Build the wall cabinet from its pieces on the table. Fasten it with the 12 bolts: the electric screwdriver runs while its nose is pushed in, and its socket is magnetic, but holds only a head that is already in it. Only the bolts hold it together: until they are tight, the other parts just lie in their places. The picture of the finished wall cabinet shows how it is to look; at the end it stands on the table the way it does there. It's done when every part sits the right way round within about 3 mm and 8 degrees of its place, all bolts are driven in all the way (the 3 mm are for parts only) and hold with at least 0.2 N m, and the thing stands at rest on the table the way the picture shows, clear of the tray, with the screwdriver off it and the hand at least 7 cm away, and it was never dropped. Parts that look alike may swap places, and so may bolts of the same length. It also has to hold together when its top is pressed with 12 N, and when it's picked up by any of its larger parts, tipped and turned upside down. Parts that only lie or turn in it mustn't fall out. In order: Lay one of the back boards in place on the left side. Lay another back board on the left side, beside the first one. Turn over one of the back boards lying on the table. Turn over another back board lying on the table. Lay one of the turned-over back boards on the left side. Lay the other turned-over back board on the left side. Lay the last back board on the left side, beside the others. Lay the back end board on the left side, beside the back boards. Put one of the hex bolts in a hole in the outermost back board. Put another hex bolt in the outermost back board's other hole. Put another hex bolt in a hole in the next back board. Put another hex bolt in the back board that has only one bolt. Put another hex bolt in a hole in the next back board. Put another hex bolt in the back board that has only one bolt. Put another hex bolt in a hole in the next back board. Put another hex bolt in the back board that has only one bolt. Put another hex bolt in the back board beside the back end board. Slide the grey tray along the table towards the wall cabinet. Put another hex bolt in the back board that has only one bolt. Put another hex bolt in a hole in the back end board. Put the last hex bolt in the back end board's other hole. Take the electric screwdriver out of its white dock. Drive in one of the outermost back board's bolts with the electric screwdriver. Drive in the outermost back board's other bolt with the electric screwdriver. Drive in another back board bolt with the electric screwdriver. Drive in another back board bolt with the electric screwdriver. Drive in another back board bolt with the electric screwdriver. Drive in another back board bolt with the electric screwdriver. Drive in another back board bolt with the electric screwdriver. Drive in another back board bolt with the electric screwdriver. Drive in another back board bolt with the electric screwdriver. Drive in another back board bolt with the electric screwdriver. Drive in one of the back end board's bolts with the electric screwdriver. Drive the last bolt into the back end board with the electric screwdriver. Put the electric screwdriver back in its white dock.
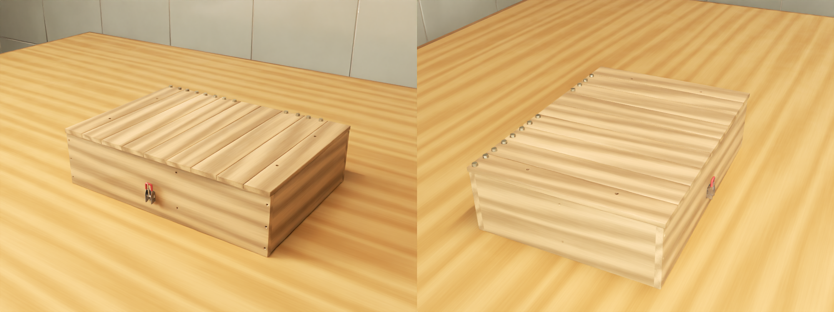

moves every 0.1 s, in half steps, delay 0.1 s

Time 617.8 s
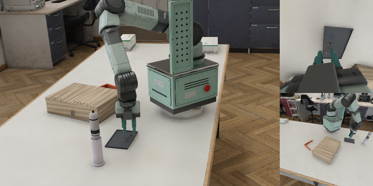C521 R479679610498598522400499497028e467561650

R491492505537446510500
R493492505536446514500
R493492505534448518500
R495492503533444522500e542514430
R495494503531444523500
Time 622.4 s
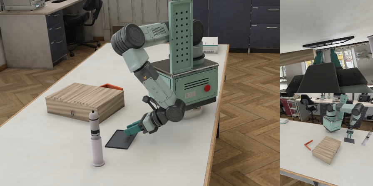C521 R476680612416547525471500404028e484585613

R500508502
R502514502
R502516502500502500500
R500516502
R500516502
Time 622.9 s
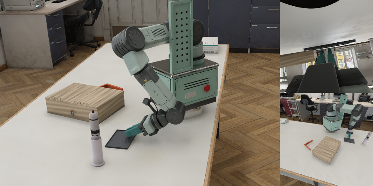C521 R477683613416547526470500405013e484587613

R500512500
R500508500
hold
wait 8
R498500498498500500500
hold
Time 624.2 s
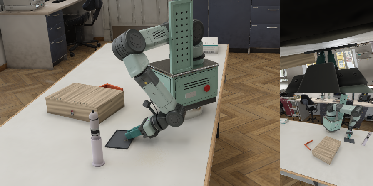C521 R477686613416547526470500405013e484590612

hold
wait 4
R500500500500500500487
hold
hold
hold
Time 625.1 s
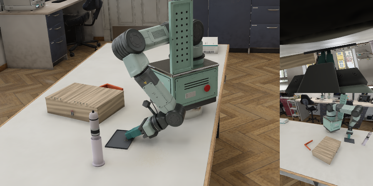C521 R476686613416548526470499405006e484589613

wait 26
R500498500
R500496500
R500492500
R500484502
R500476502500502500500e492480511
R498466502500506498500
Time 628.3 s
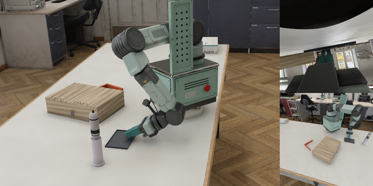C521 R476684613416548526470499405006e484588613

R495460503499514496500
R489462506495528491500
R482468511494542489500
R477476516492554487500
R476484522488562484500e455478564
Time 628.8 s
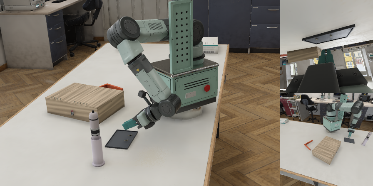C521 R474675614425553540452499412006e479578620

R476488524485566483500
R476488524482566485500
R476490524482566489500
R475492526481568491500e461496577
R475490526479568492500
